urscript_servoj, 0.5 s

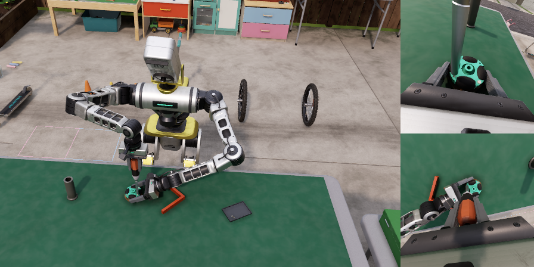R joints 111 26 -99 96 -71 89 -112, 431 -75 203, 0 0 -100, 0 -100 0, 30. L joints 71 27 -107 97 -56 7 -57, 410 -99 16, 11 -89 -44, -99 -12 0, 78. Torso joints 322. Base. Camera 1525 248 1286, -78 -4 -62, -9 99 5
servoj([1.9375, 0.4587, -1.7276, 1.6813, -1.2424, 1.5460, -1.9465]) # right
rq_move(185) # right
servoj([1.2478, 0.4630, -1.8678, 1.6868, -0.9764, 0.1203, -1.0035]) # left
rq_move(73) # left
set_torso([0.322])
set_base([0.000, 0.000, 0.0000])

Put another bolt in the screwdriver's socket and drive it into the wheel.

servoj([1.9339, 0.4602, -1.7300, 1.6836, -1.2456, 1.5417, -1.9467]) # right
rq_move(255) # right
servoj([1.2500, 0.4623, -1.8695, 1.6868, -0.9756, 0.1208, -1.0017]) # left
rq_move(97) # left
